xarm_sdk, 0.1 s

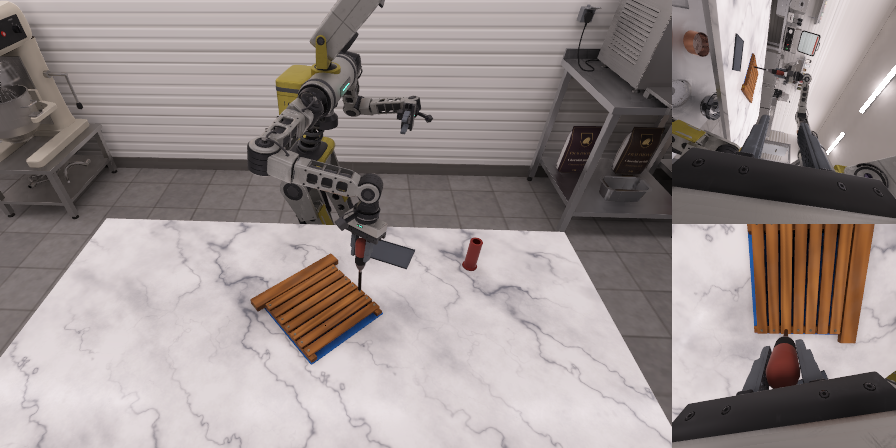R 328 -549 188, -5 -14 -99, -94 34 0, 32. L 310 142 238, 0 -100 1, 0 1 100, 40. Base. Camera 524 -1324 987, -25 72 -65, 95 32 -1
right.set_servo_cartesian([328.2, -549.2, 188.4, -179.9, -8.6, -110.0])
right.set_gripper_position(250)
left.set_servo_cartesian([309.5, 141.6, 237.9, 89.5, -0.1, -0.1])
left.set_gripper_position(311)
base.move(0.0, 0.0, 0.0)

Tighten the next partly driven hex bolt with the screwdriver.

right.set_servo_cartesian([328.3, -548.8, 189.8, -179.8, -8.6, -110.0])
right.set_gripper_position(0)
left.set_servo_cartesian([309.4, 141.8, 237.9, 89.5, -0.1, -0.1])
